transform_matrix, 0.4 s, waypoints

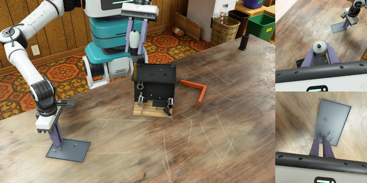R 513 -415 15, 0 0 -100, 89 -46 0, 12. L 468 -71 327, 46 -36 -81, -62 -78 0, 37. Base. Camera 1245 -359 798, -73 28 -63, 37 93 -1
right matrix: 0.456 0.890 0.003 0.513 0.890 -0.456 0.001 -0.415 0.002 0.002 -1.000 0.015; gripper: 0.012
left matrix: 0.635 -0.622 0.458 0.468 -0.506 -0.783 -0.362 -0.071 0.584 -0.002 -0.812 0.327; gripper: 0.037
base: 0.000 0.000 0.000

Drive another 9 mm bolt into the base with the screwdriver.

right matrix: 0.456 0.890 0.002 0.512 0.890 -0.456 0.001 -0.416 0.002 0.002 -1.000 0.014; gripper: 0.000
left matrix: 0.638 -0.623 0.452 0.468 -0.508 -0.782 -0.360 -0.071 0.578 0.000 -0.816 0.323; gripper: 0.027
base: 0.000 0.000 -0.001
